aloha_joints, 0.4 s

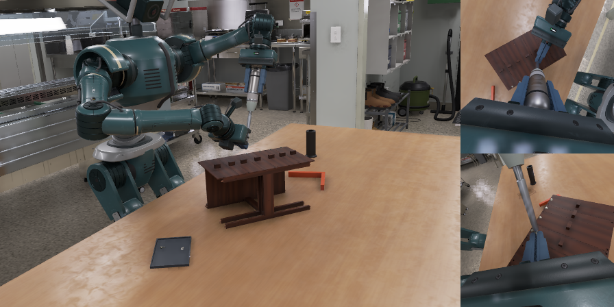R joints 68 49 -79 98 -60 50 -61, 469 -73 200, 1 82 -58, 100 -1 0, 2. L joints 110 27 -94 91 -62 74 -17, 469 8 358, 1 -39 -92, -99 -16 6, 34. Torso joints 409. Base. Camera 1140 -1267 595, -49 82 -29, 86 50 -5
[1.919, 0.468, -1.648, 1.588, -1.082, 1.283, -0.303, 0.31, 1.186, 0.861, -1.380, 1.713, -1.039, 0.869, -1.057, 0.02, 0.409, 0.000, 0.000, 0.000]

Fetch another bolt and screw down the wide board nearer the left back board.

[1.836, 0.476, -1.547, 1.598, -1.158, 1.333, -1.086, 0.00, 1.181, 0.862, -1.377, 1.711, -1.034, 0.867, -1.065, 0.00, 0.410, 0.000, 0.000, 0.000]
